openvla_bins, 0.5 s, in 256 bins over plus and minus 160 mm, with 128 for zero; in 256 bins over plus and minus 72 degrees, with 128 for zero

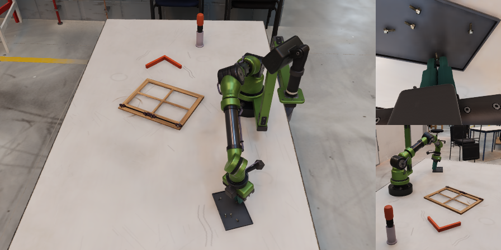R 178 250 1213, 17 60 78, -67 -51 53, 6. Camera 1043, -1 -72 -69

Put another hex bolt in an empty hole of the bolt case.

98 78 128 133 149 139 0
